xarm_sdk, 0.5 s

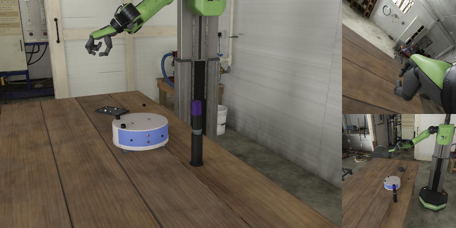R 432 -629 311, -10 -22 -97, 1 -97 22, 3, tips 18 34 106, 18 61 108, 6 43 74, -10 40 66. Base. Camera 1858 -694 508, -92 25 -31, 26 97 -1
arm.set_servo_cartesian([431.9, -629.3, 310.7, 167.1, 5.8, -0.6])
arm.set_gripper_position(30)
arm.move_thumb(17.7, 33.6, 106.4)
arm.move_index(18.0, 60.6, 107.6)
arm.move_middle(6.2, 43.5, 74.3)
arm.move_ring(-9.8, 40.2, 66.2)
base.move(0.0, 0.0, 0.0)

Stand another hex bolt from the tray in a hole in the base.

arm.set_servo_cartesian([425.5, -646.9, 264.1, 165.2, 8.9, 8.8])
arm.move_thumb(17.7, 33.2, 105.8)
arm.move_index(17.8, 60.4, 107.5)
arm.move_middle(6.0, 43.6, 74.5)
arm.move_ring(-9.8, 40.2, 66.3)
base.move(-0.1, 0.0, 0.0)
